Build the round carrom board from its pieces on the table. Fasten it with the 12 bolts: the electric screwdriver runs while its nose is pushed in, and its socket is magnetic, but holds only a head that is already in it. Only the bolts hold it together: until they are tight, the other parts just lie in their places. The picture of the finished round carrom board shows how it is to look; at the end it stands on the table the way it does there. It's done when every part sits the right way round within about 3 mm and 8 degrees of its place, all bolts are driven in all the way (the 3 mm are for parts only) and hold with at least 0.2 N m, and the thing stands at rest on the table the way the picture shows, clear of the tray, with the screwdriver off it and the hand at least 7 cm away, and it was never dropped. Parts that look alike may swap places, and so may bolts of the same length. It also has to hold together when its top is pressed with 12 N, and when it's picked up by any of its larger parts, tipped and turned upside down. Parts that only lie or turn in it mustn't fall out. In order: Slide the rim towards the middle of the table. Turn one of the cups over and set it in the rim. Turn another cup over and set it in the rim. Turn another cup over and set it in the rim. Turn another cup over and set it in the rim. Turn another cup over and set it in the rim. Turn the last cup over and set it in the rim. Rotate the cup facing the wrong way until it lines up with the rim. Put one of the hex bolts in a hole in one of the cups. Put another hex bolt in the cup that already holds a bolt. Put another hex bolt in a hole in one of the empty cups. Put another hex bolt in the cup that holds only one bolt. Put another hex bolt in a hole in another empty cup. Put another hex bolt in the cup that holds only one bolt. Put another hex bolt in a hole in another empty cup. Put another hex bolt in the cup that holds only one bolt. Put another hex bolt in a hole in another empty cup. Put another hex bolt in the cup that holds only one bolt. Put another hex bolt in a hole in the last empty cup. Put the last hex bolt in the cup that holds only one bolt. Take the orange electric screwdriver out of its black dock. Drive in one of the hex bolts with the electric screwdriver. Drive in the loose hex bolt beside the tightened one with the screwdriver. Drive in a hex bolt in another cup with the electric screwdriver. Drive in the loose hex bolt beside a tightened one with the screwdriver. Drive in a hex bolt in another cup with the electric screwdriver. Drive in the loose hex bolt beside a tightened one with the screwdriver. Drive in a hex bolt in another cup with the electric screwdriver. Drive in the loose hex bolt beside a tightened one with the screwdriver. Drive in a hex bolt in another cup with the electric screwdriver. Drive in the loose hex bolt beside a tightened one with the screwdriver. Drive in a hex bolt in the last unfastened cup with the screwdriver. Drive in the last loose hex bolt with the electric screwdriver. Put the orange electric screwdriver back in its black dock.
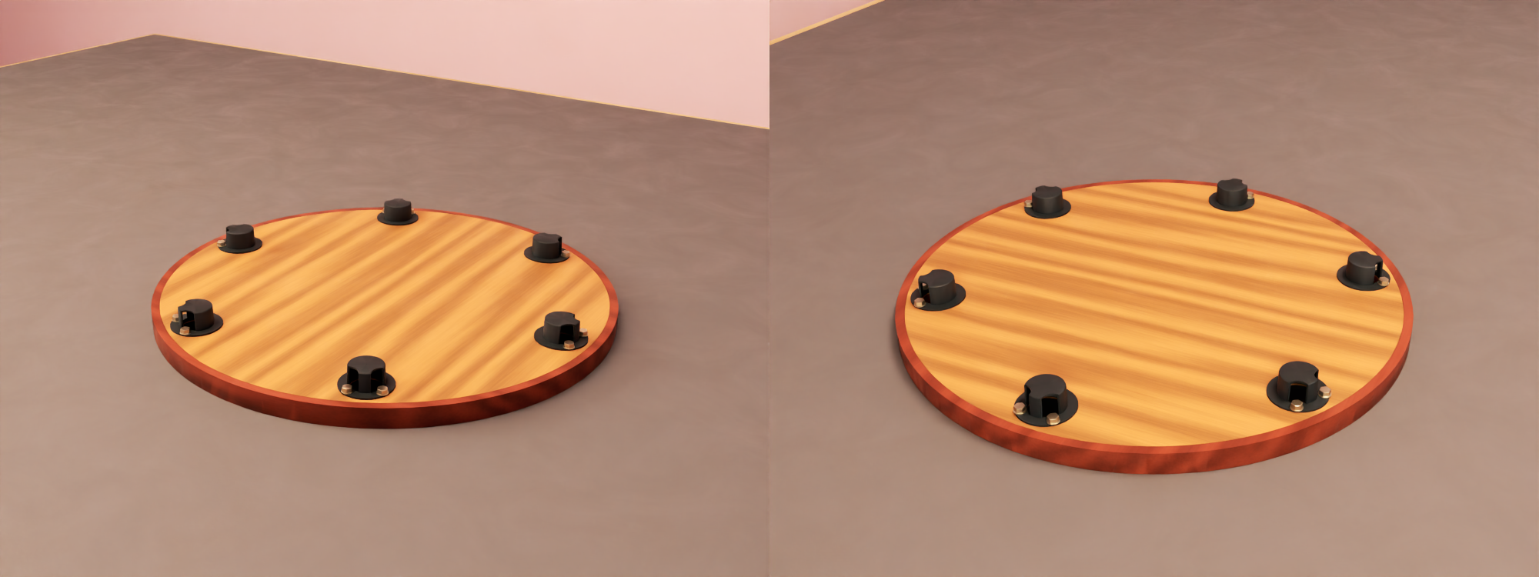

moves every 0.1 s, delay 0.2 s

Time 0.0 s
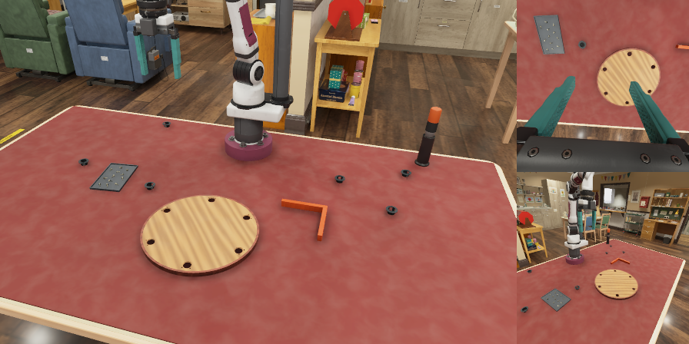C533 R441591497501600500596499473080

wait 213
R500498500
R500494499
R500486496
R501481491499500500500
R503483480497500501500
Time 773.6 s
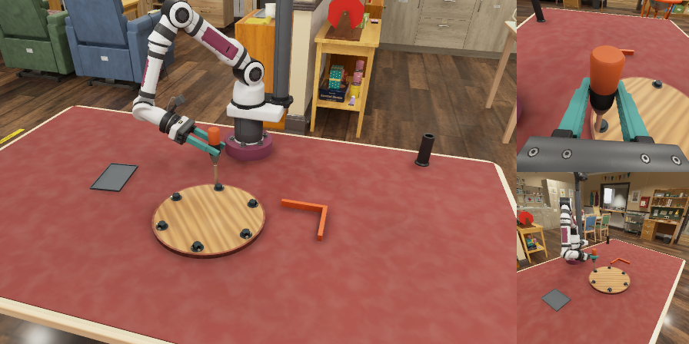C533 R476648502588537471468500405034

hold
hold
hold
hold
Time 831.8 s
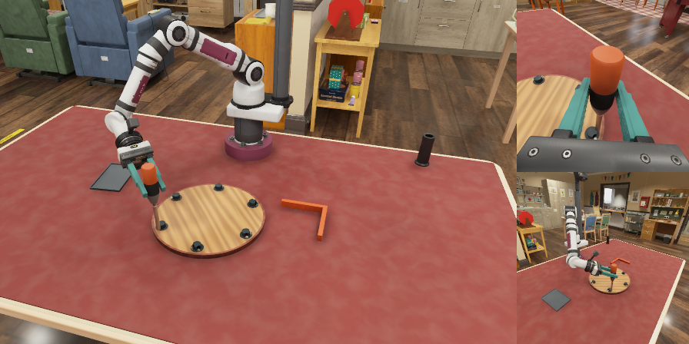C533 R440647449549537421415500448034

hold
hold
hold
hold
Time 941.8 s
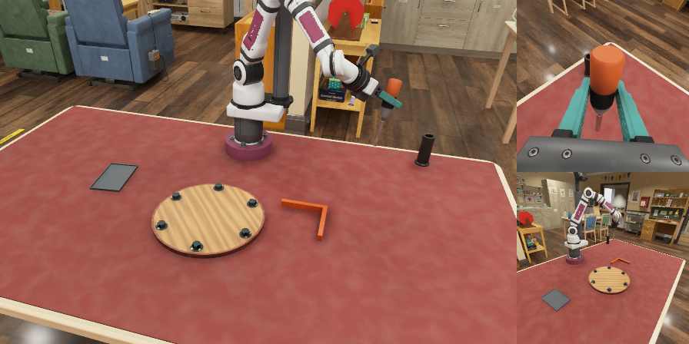C533 R602615516577553535543498410034

R537498530504488496500
R537498529503488497500
R538498529503489497500
R538498529503489496500
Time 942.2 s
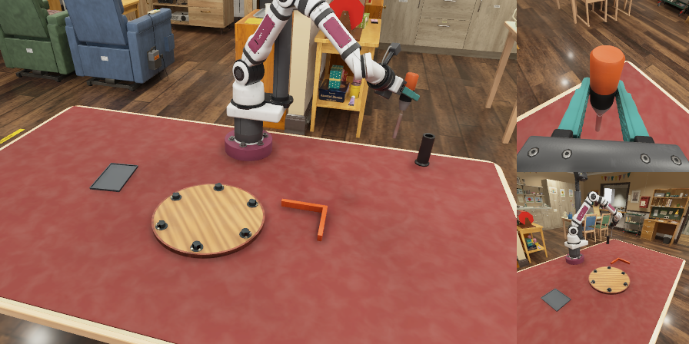C533 R615614527573548549556499417034

R537498528503489496500
R537498528503489497500
R537501526503489497500
R535505524503490497500
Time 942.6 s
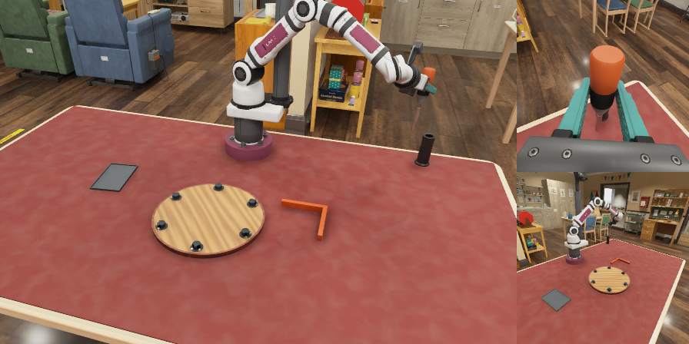C533 R633614540563543564571500430034

R527513518503493497500
R519521512502496498500
R511527507501498498500
R505530503
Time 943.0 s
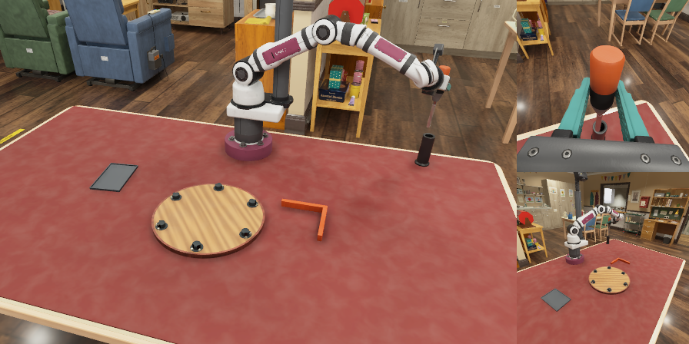C533 R646618549555539574580500440034

R502532501
R501533501
R500533501
R500531500
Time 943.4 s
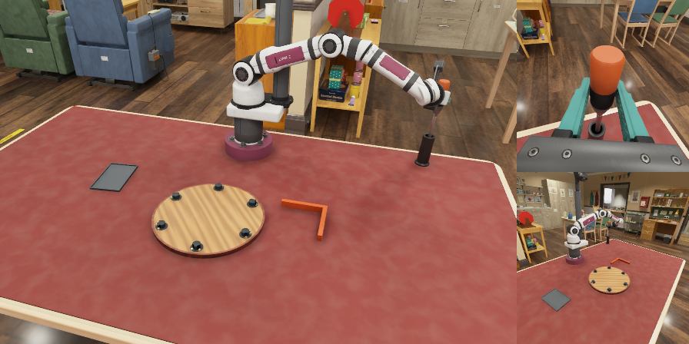C533 R648630550555538574581500441034

R500527499
R500522499
R500513500
hold
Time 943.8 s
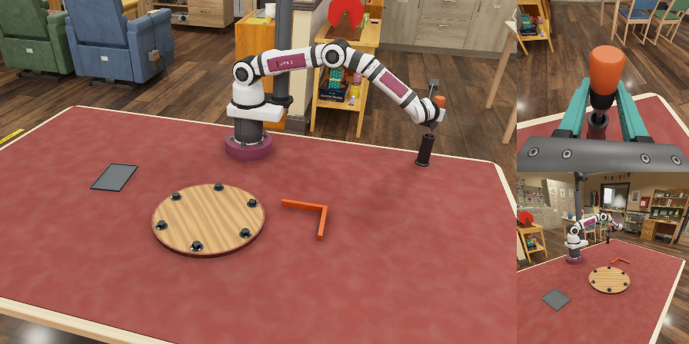C533 R648642550555538575581500441034

hold
hold
hold
hold
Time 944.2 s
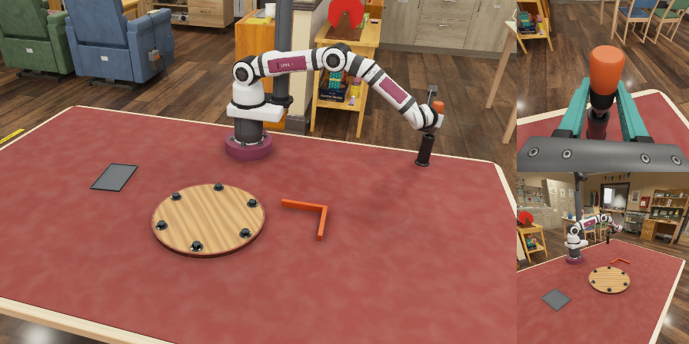C533 R648645550555538574580500441034

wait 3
R499501500
R499503500
R499504499
R499505499
R499506500
R500506500
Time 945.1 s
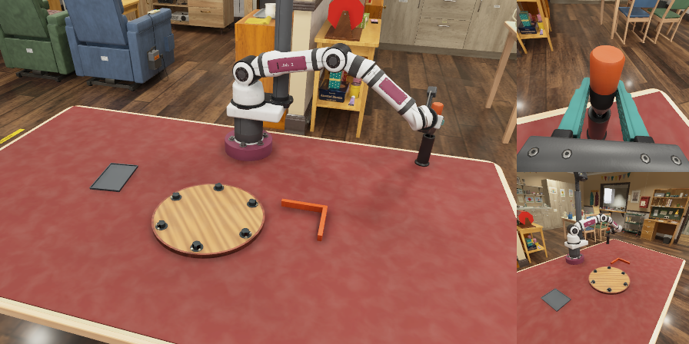C533 R648646550555538574581499441034

R500505500
R500504500
R500503500
hold
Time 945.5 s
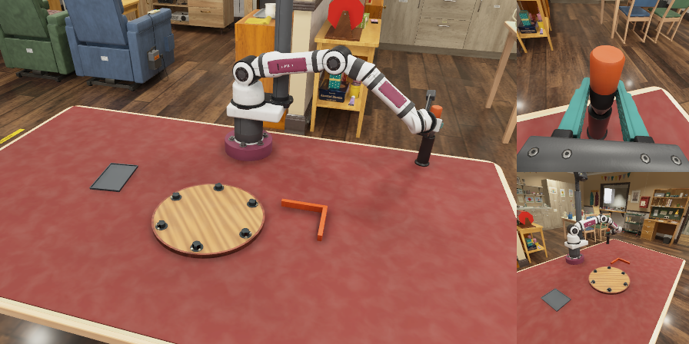C533 R648648550555538574581500441034

hold
R500500500
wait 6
R500500500500500500524
hold
hold
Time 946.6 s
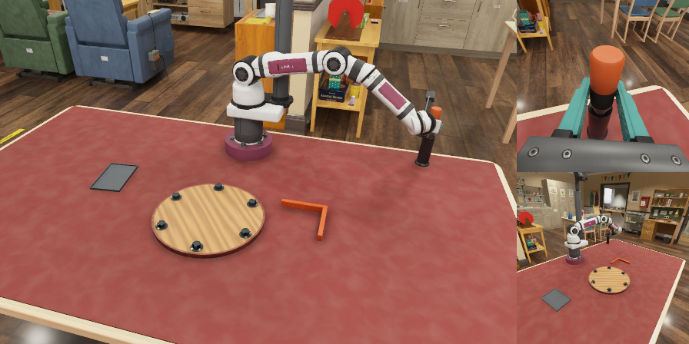C533 R648649550555538574580500441034

hold
hold
hold
hold
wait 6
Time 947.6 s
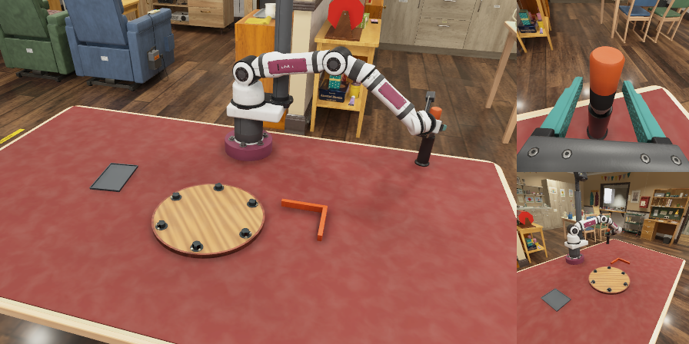C533 R648649550555538574580500441058

R499499499
R498498497
R495495493
R491492488
R488490484
R488488483
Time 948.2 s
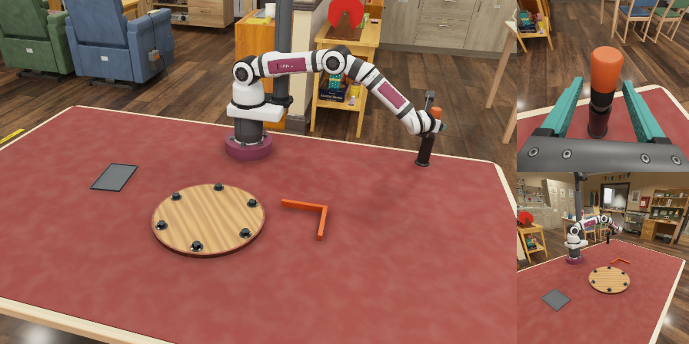C533 R646647547555538574580499441058

R488488483
R489490484
R492493488
R495495493
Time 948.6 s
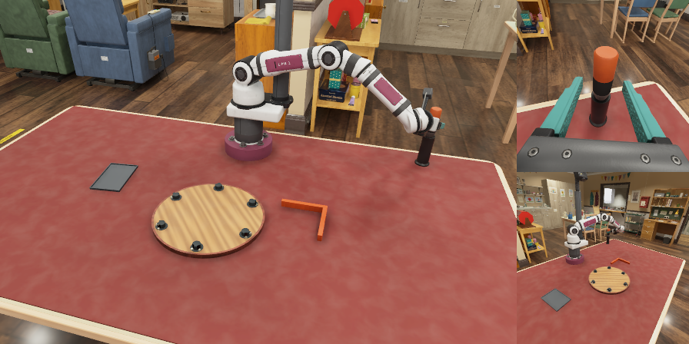C533 R641643541555538574580499440058

hold
hold
hold
hold
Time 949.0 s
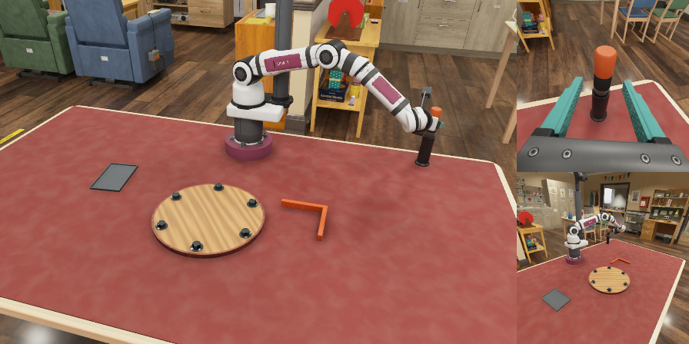C533 R639642539555538574580500441058

hold
hold
hold
hold
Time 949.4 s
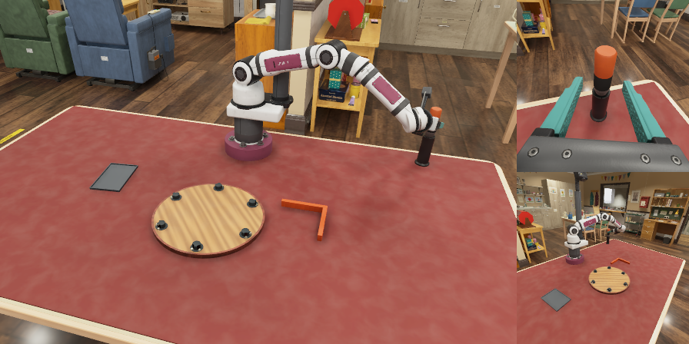C533 R639642539555538574580500441058

hold
hold
hold
hold
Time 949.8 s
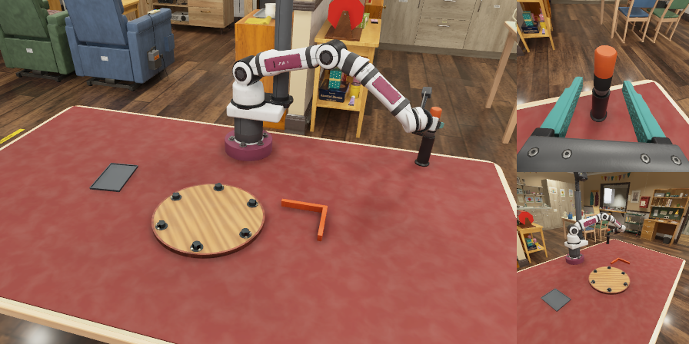C533 R639642539555538574580500441058

done
